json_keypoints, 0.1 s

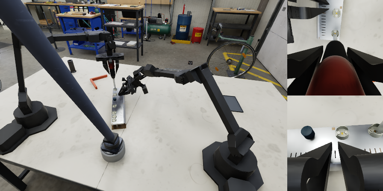R 332 99 52, -27 65 -71, 92 38 0, 8. L 383 158 164, -1 -2 -100, -40 92 -2, 35. Camera -310 -211 571, 77 20 -60, 26 -97 1
{"right": {"points": [363.7, 20.1, 137.0, 318.4, 93.2, 52.1, 344.7, 104.0, 52.1]}, "left": {"points": [383.8, 160.8, 284.1, 372.1, 183.4, 163.7, 393.7, 133.3, 164.6]}}

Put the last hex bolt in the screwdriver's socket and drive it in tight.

{"right": {"points": [363.8, 20.0, 137.0, 318.5, 93.0, 52.1, 344.5, 103.8, 52.2]}, "left": {"points": [384.6, 160.0, 280.8, 374.8, 177.8, 160.5, 392.1, 137.9, 161.1]}}
